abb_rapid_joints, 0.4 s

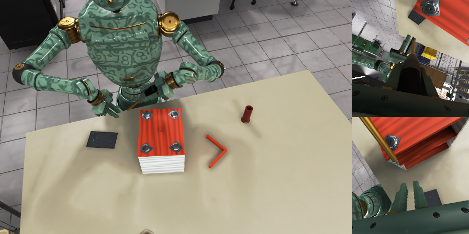R joints 96 35 -87 108 -105 76 -24, 460 -32 227, 0 47 -88, 96 -24 -13, 15. L joints 60 44 -28 112 133 -90 8, 467 112 354, 7 -87 -48, 97 17 -18, 36. Torso joints 295. Base. Camera 1205 206 1219, -58 3 -82, 7 100 -2
T_ROB_R: MoveAbsJ [96.2,35.2,-87.2,108.4,-104.9,76.4,-24.1], vmax, fine, tool0;
T_ROB_R: g_MoveTo 14.7;
T_ROB_L: MoveAbsJ [60.0,43.5,-28.4,112.3,132.9,-90.3,8.4], vmax, fine, tool0;
T_ROB_L: g_MoveTo 35.8;
Set_torso [294.8];
Set_base [0.0,0.0,0.0];

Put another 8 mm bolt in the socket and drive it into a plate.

T_ROB_R: MoveAbsJ [94.3,33.2,-91.1,107.2,-113.1,82.3,10.3], vmax, fine, tool0;
T_ROB_R: g_MoveTo 14.8;
T_ROB_L: MoveAbsJ [83.9,34.8,-45.9,92.4,131.1,-105.5,20.0], vmax, fine, tool0;
T_ROB_L: g_MoveTo 26.2;
Set_base [0.0,-0.1,0.0];
